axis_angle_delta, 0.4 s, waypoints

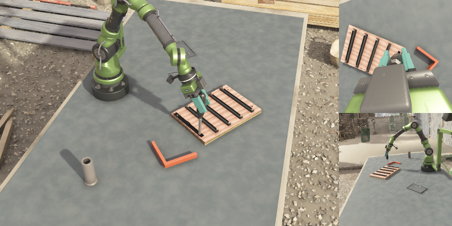R 470 -190 169, 47 -3 -88, -7 -100 0, 34. Camera 716 -1380 1203, -23 71 -66, 96 29 -2

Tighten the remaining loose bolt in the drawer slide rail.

position: 0.1 -0.2 -0.1; rotation: 0.74 -0.66 0.14 0.5; gripper: 0.0
